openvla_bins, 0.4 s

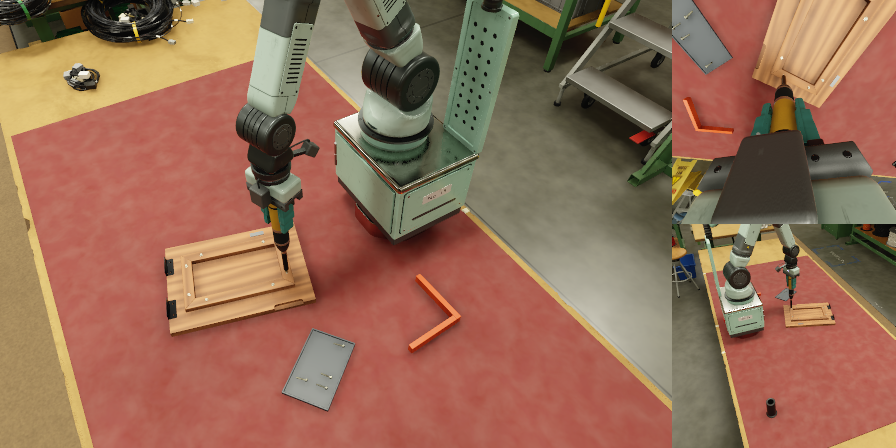R -112 -8 966, 0 66 75, -79 -46 41, 32. Camera 1690, -1 -65 -76

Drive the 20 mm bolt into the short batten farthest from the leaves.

128 129 130 128 128 128 0
